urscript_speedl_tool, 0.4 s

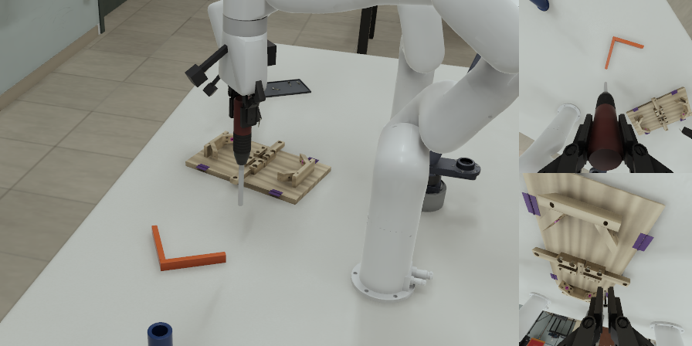R 14 784 1613, 31 90 -30, 28 22 93, 6. L -8 561 1166, 1 100 0, -50 0 87, 34. Camera 896, 2 51 86, 100 -4 0

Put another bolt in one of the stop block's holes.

speedl(in_tool([0.004, -0.133, 0.067, -0.28, -0.14, 0.64]), a=5) # right
rq_move(254) # right
speedl(in_tool([0.000, 0.000, 0.000, 0.00, 0.00, 0.00]), a=5) # left
rq_move(255) # left
